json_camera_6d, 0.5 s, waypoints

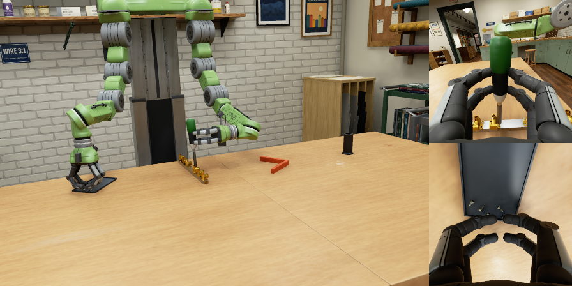R -452 160 1326, 4 99 16, 99 -2 -13, 8, tips 18 -12 131, 18 12 131, -18 12 131, -18 -12 131. L -82 -21 1459, -91 13 -38, -39 -7 92, 21, tips 19 18 145, 18 -19 145, -18 -19 145, -18 18 145. Base. Camera 1242, -5 -97 -25
{"right": {"position": [-0.452, 0.160, 1.326], "rotation": [0.122, -0.168, 0.978, 0.992, -0.016, -0.127], "gripper": 0.008, "thumb": [0.018, -0.012, 0.131], "index": [0.018, 0.012, 0.131], "middle": [-0.018, 0.012, 0.131], "ring": [-0.018, -0.012, 0.131]}, "left": {"position": [-0.082, -0.021, 1.459], "rotation": [-0.090, -0.989, -0.119, -0.395, -0.074, 0.916], "gripper": 0.021, "thumb": [0.019, 0.018, 0.145], "index": [0.018, -0.019, 0.145], "middle": [-0.018, -0.019, 0.145], "ring": [-0.018, 0.018, 0.145]}, "base": [0.000, 0.000, 0.000]}

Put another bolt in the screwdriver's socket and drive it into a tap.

{"right": {"position": [-0.452, 0.160, 1.326], "rotation": [0.122, -0.168, 0.978, 0.992, -0.017, -0.127], "gripper": 0.008, "thumb": [0.018, -0.012, 0.131], "index": [0.018, 0.012, 0.131], "middle": [-0.018, 0.012, 0.131], "ring": [-0.018, -0.013, 0.131]}, "left": {"position": [-0.080, -0.017, 1.459], "rotation": [-0.095, -0.988, -0.118, -0.396, -0.071, 0.915], "gripper": 0.008, "thumb": [0.019, -0.013, 0.128], "index": [0.016, 0.024, 0.118], "middle": [-0.020, 0.025, 0.117], "ring": [-0.020, -0.025, 0.117]}, "base": [0.000, 0.000, 0.000]}
